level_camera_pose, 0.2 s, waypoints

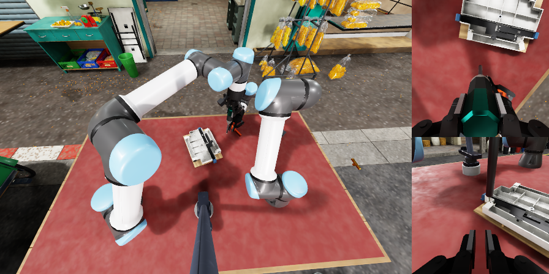R 178 748 578, -42 35 -84, -90 -1 45, 12. L 135 530 524, -1 100 -2, -56 1 83, 33. Camera 852, 0 83 56, 100 0 0
R544687394458535416410499545012 L534632381499600498444501583033

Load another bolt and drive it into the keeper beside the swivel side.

R543687393460543419409492540012 L526634386499600498435501576000
